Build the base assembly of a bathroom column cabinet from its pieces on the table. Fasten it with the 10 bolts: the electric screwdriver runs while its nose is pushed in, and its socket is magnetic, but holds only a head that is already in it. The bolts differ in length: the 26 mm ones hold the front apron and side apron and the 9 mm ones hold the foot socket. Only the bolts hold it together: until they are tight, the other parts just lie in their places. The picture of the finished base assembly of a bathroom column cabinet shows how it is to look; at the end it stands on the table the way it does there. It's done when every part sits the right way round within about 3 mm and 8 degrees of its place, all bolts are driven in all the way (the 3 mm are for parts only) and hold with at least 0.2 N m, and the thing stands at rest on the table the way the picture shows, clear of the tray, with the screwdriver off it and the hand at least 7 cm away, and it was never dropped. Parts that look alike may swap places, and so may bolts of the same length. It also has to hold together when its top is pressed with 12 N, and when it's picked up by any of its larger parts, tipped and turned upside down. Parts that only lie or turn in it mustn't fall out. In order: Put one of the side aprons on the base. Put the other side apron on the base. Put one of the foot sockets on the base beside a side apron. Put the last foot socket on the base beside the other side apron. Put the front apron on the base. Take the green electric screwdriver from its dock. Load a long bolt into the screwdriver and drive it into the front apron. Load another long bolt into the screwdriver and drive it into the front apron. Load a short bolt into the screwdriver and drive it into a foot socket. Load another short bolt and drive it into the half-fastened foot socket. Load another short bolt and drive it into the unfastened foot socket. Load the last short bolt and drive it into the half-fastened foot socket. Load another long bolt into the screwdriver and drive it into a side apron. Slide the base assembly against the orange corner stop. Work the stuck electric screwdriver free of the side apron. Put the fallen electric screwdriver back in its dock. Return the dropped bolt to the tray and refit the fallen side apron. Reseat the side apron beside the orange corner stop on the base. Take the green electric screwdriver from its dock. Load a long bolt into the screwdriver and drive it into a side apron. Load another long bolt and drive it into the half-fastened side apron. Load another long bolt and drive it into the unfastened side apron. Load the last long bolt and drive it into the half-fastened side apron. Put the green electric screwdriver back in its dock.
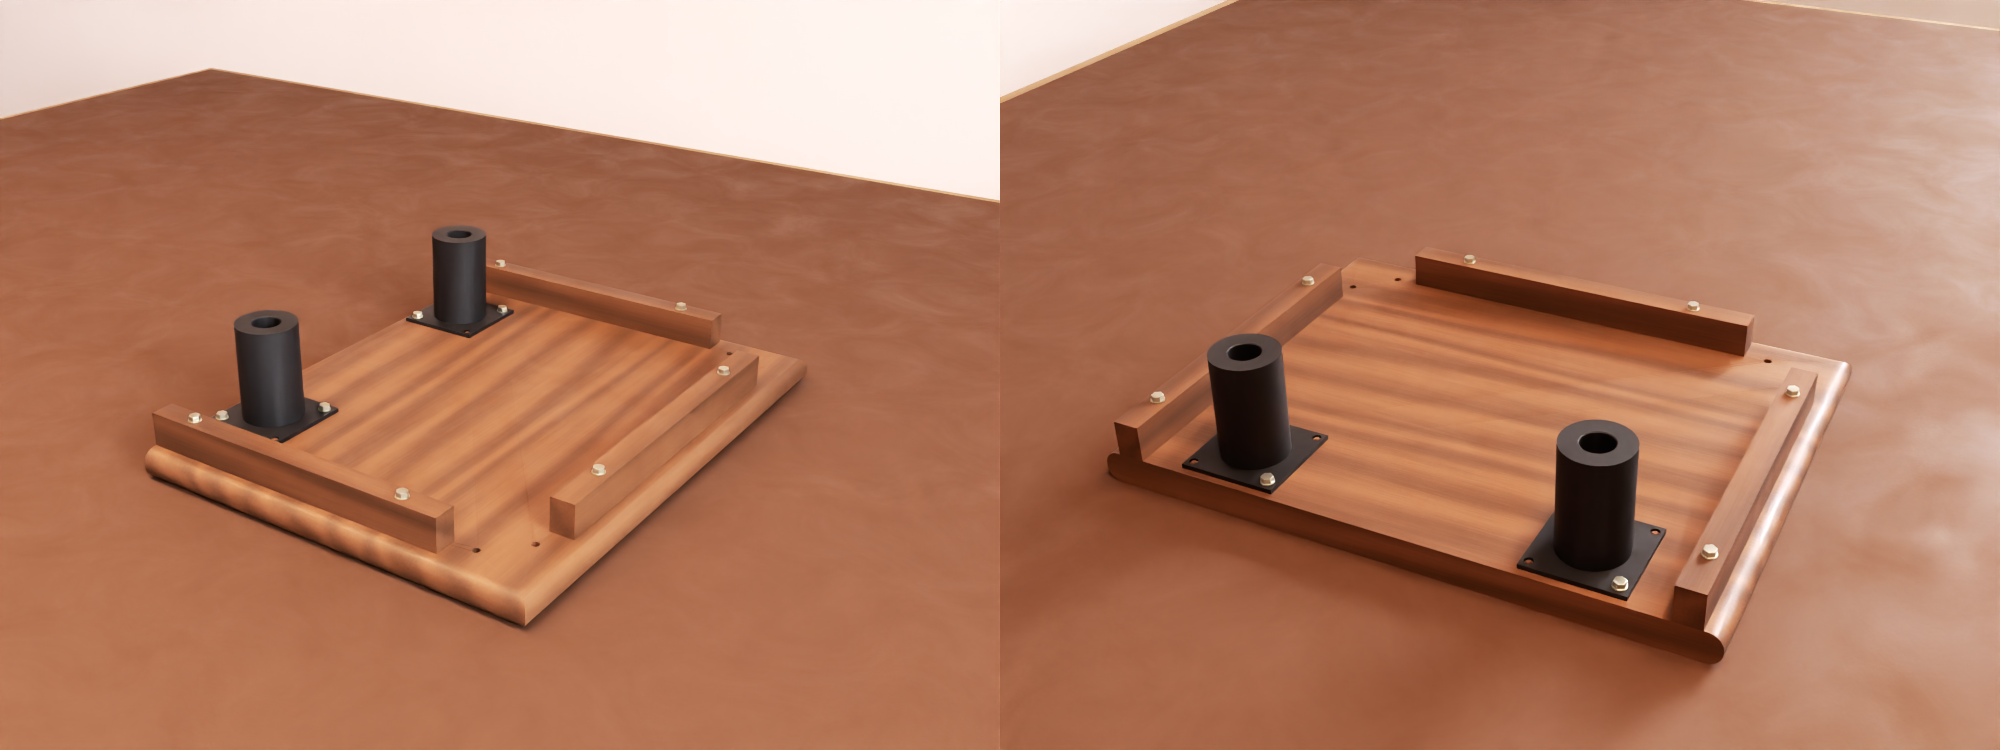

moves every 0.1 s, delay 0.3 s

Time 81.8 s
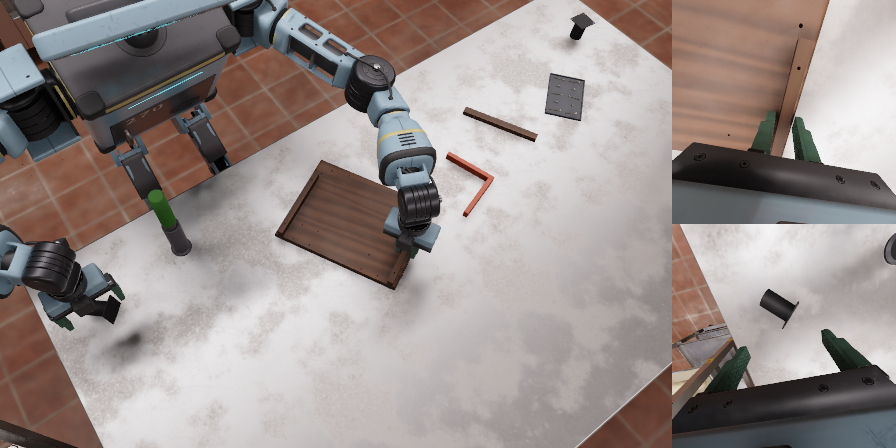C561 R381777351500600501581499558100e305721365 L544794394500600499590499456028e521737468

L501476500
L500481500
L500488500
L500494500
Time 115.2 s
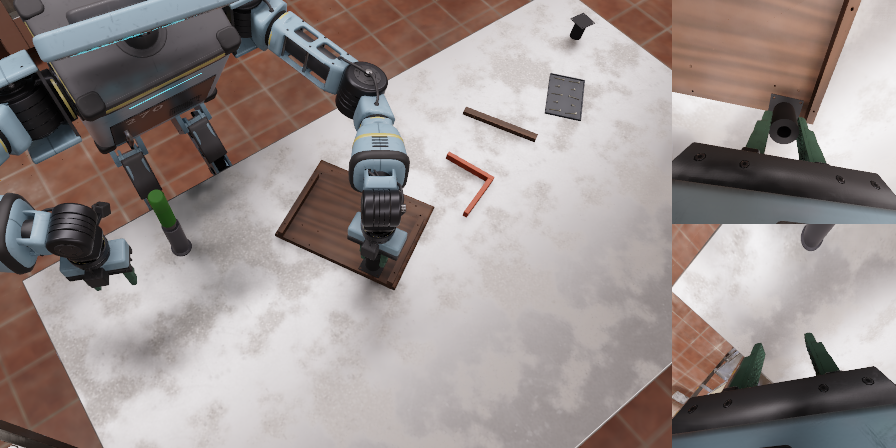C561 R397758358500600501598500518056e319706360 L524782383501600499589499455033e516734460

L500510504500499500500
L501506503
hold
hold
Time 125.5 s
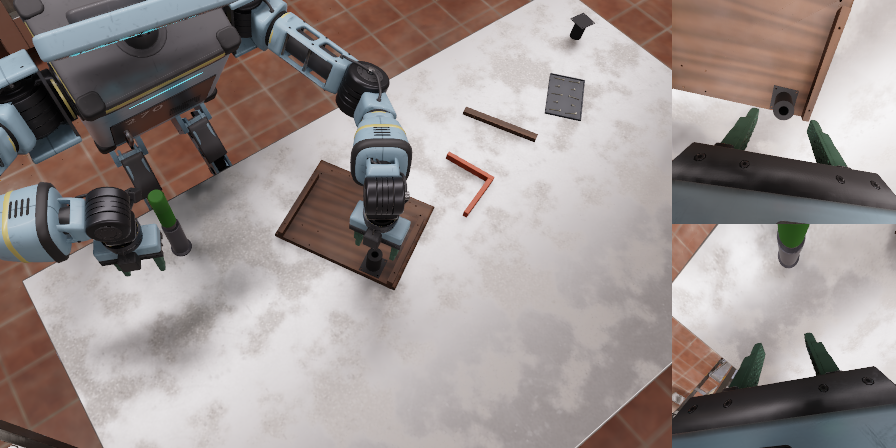C561 R412759367499600501598501518056e336702357 L525775385500600500590500457068e517735460

hold
hold
R500499500
hold
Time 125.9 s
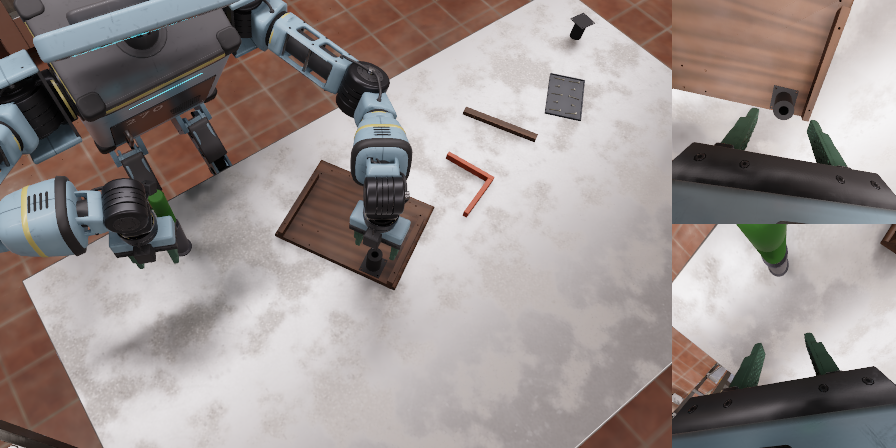C561 R415758370499600501598501518056e340701356 L525775385501600500590500457068e517734461

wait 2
B500501500
B499504500
B498507500
B498509500
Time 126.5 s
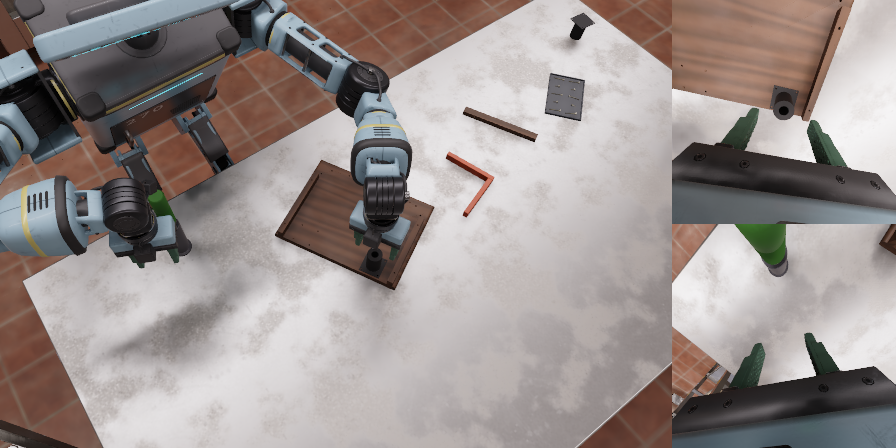C561 R415758370499600501598500518056e340701356 L525775385501600500590500457068e517735461

B497512500
B497514500
B496517500
B496519500
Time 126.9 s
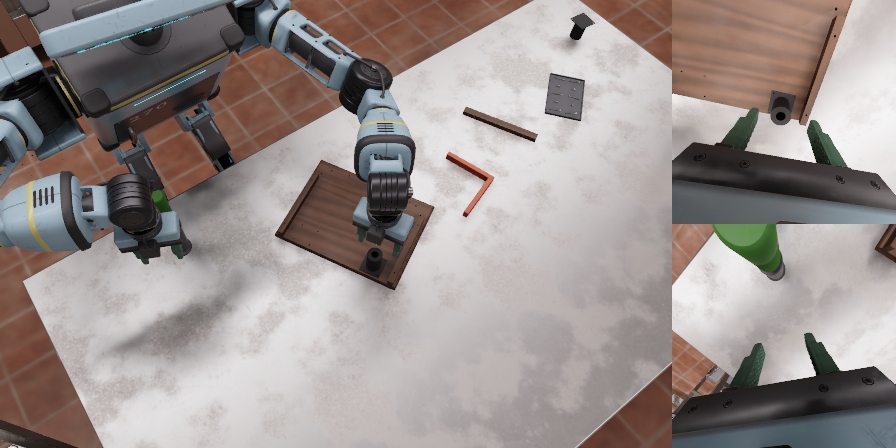C561 R418758373499600501598500518056e342701360 L528775389501600500590500457068e520735464

B495521500
B494524500
B494526500
B494528500
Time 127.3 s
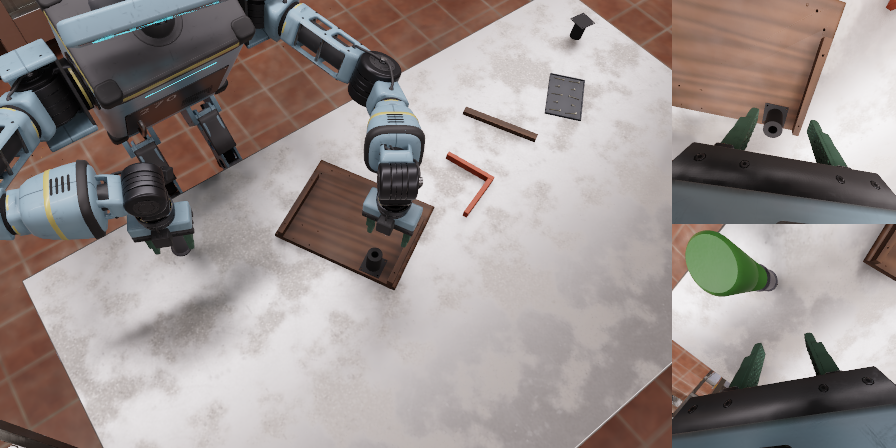C561 R424758379499600501598500518056e348701366 L533775395501600500590500457068e525735470

B493529500
B493531500
B493533500
R500500500 B492534500
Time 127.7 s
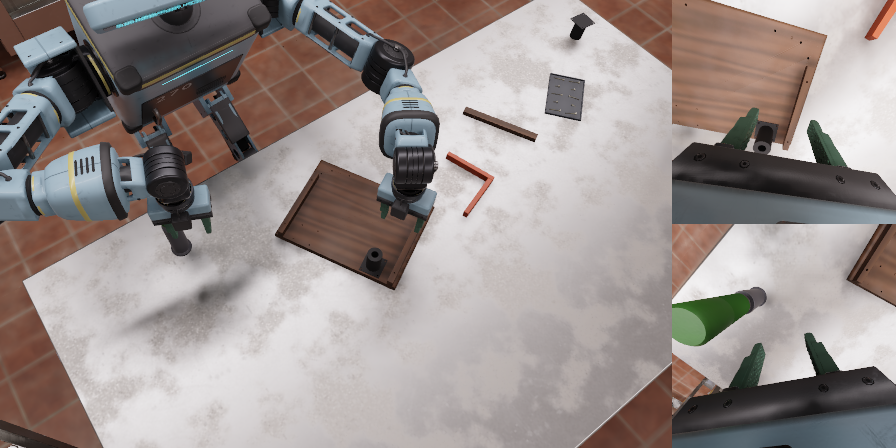C561 R432758389499600501598500518056e356701376 L542775404501600500590500457068e534735480

B492535499
B491536499
B491537500
B491538500
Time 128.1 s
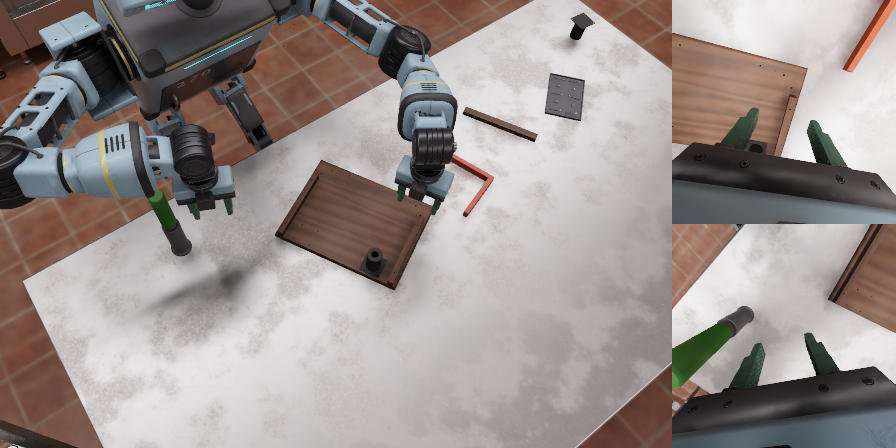C561 R442758401499600501598500518056e366701387 L552775416501600500590500457068e544735491

B491539500
B491539500
B491539500
B491539500
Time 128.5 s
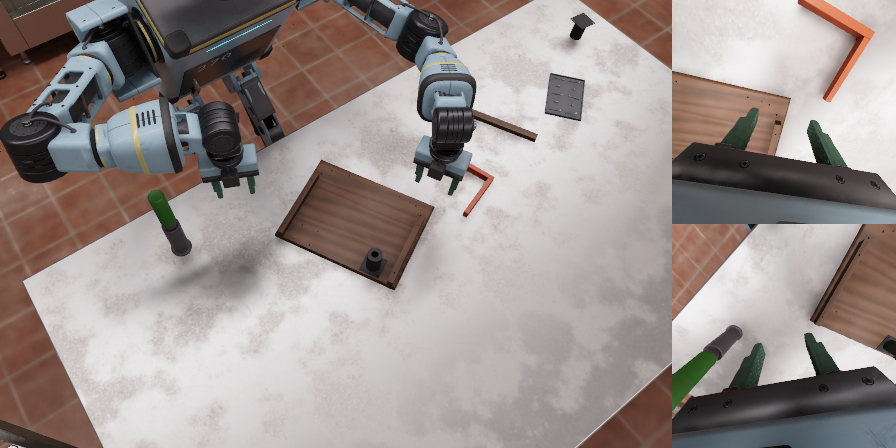C561 R453758414499600501598500518056e377701400 L563775429501600500590500456068e555735504

B491539500
B491538500
B491538500
B492537500
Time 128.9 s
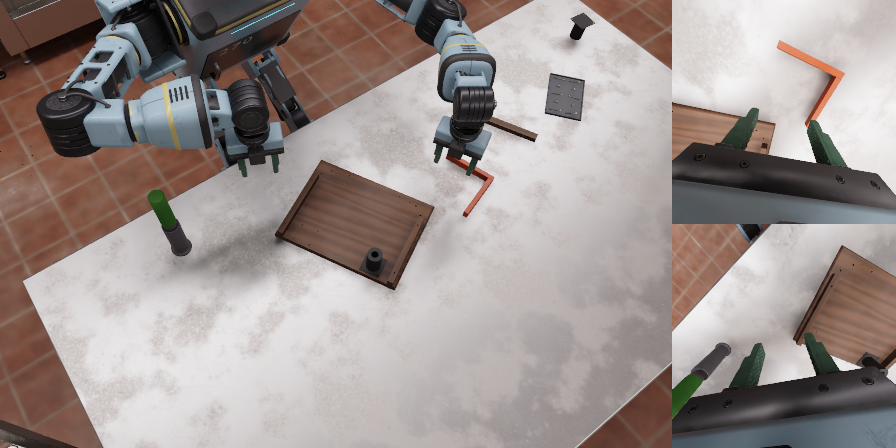C561 R465758427499600501598500518056e389701414 L575775443501600500590500456068e567735518

B492536500
B492535500
B492534500
B492533500
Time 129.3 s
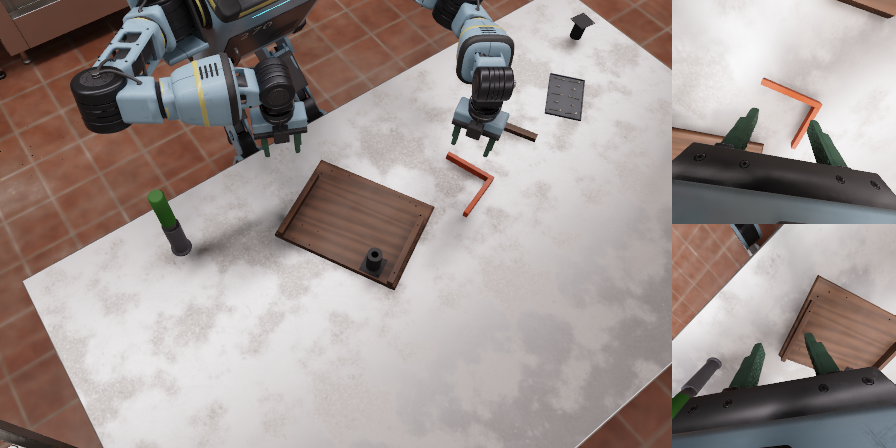C561 R476758440499600501598500518056e400701427 L586775456500600500590500456068e578735531

B493531500
B494529499
B494527499
B494525500
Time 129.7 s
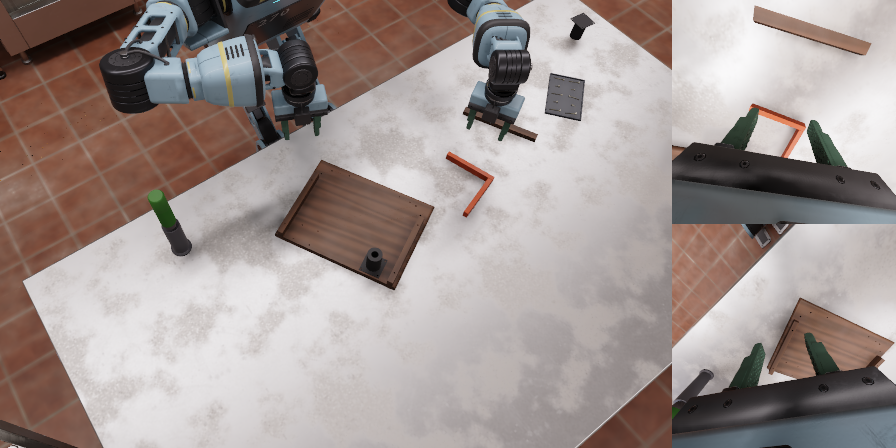C561 R486758452499600501598500518056e410701438 L596775467500600500590500456068e588735542

B494523500
B495521500
B496518500
B497516500
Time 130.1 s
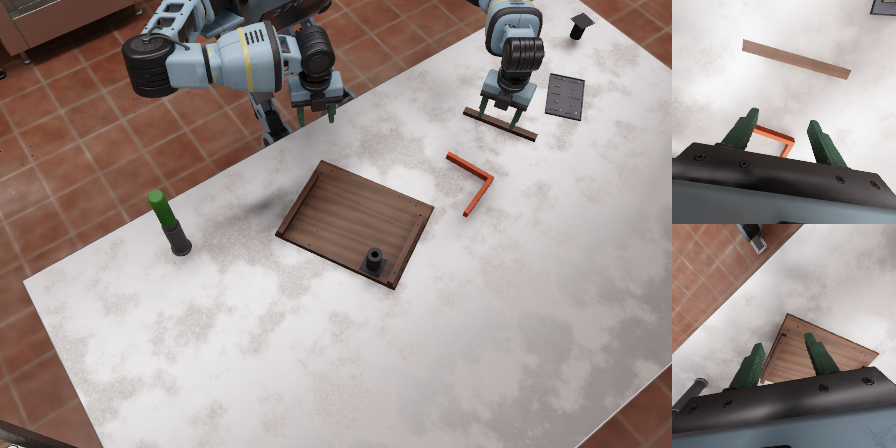C561 R493758460499600501598500518056e418701447 L603775476500600500590500456068e595735551

B497514500
B497511500
B498508500
B499506500
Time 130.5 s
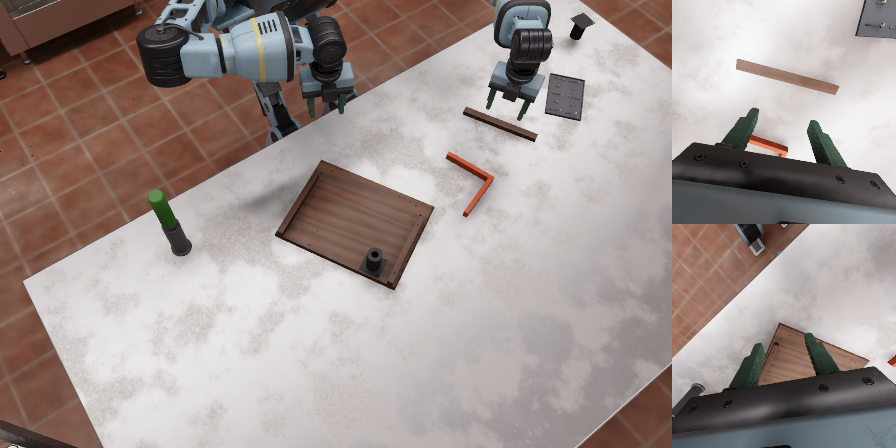C561 R499758466499600501598500518056e423701453 L608775481500600500590500456068e600735556

hold
hold
hold
hold
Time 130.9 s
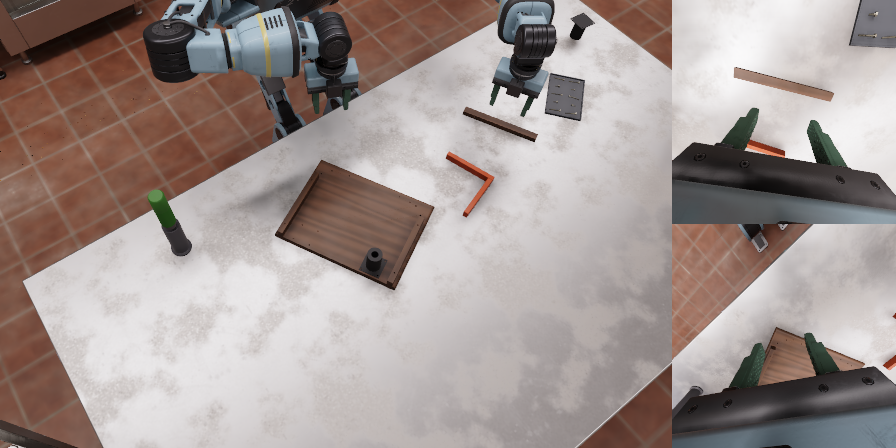C561 R500758468499600501598500518056e424701455 L610775483500600500590500456068e602735558

hold
hold
hold
hold
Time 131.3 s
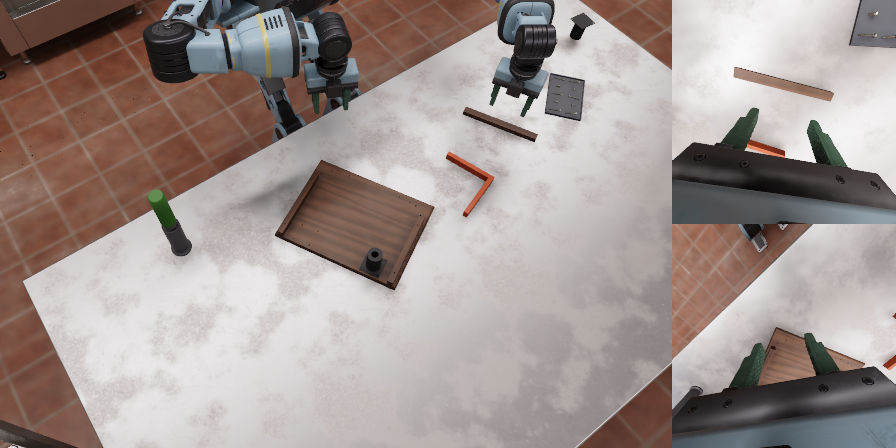C561 R500758468499600501598500518056e424701455 L610775483501600500590500456068e602735558

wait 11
L503500504
L506499510500500500504
L514499519
L522500527500500500505
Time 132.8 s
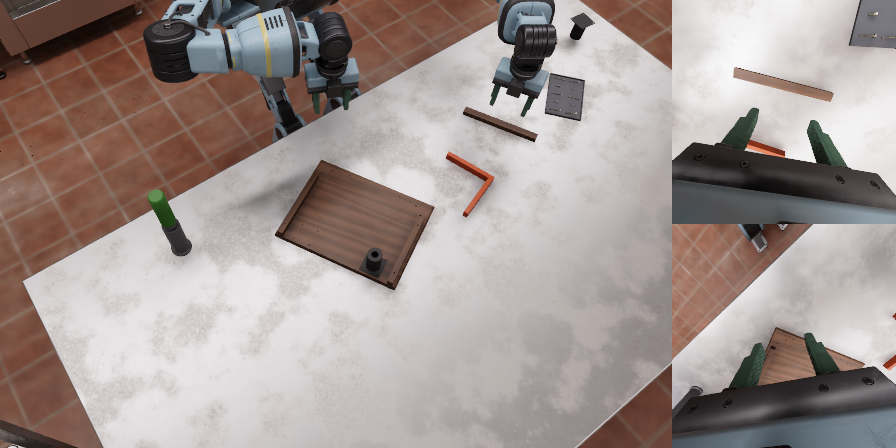C561 R500758468499600501598500518056e424701455 L610775484501600500590499456068e603735559

L527500534
L530499538500499500504
L531500541
L531501542500500501504
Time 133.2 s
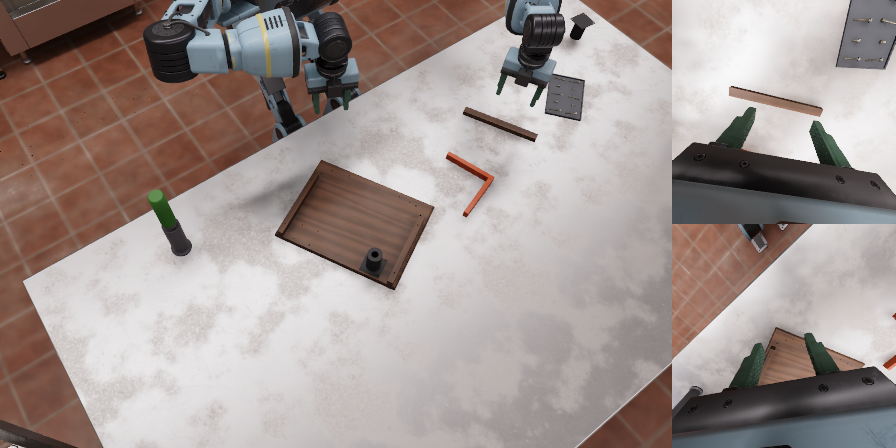C561 R500758468499600501598500518056e424701455 L619774495501600500590499456076e609736570

L532502542e513498538
L534502541500500500504
L534503541
L533503541501499500504
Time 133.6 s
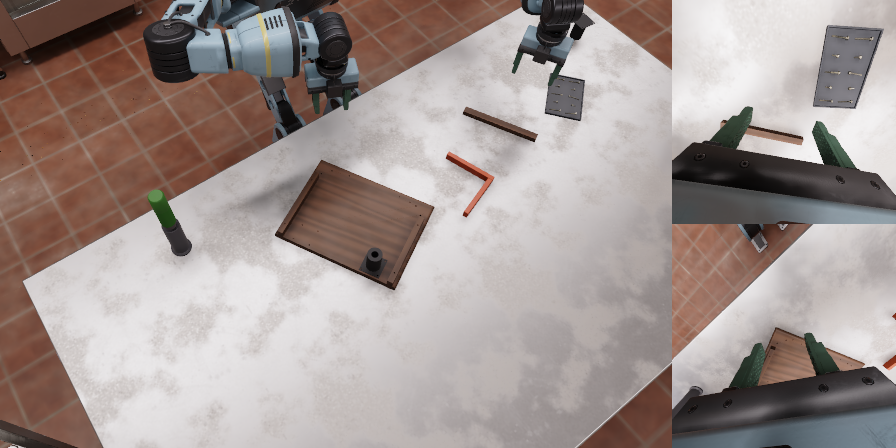C561 R500758468499600501598500518056e424701455 L633775514500600499590500457084e616737587

L532501540
L532499540500499500504
L532500542
L532500543500500500504
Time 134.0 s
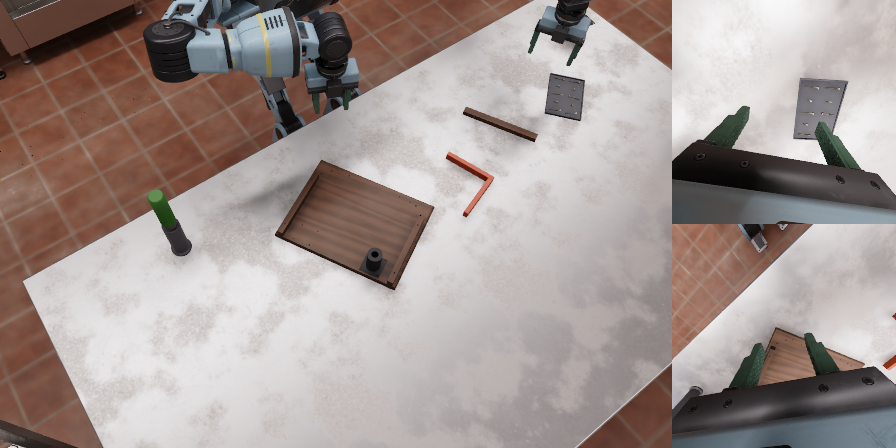C561 R500758468499600501598500518056e424701455 L648775532500600500590500457092e618736602

L532500543e500492526
L532500543
L531500543
L530501541500499500500
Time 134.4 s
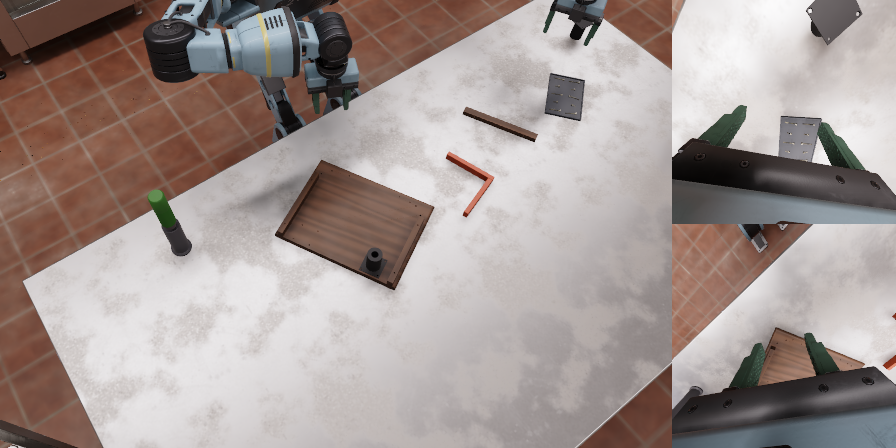C561 R500758468499600501598500518056e424701455 L662776551500600499591500458100e619734614

L530502540
L529502538
L524502533
L519501525
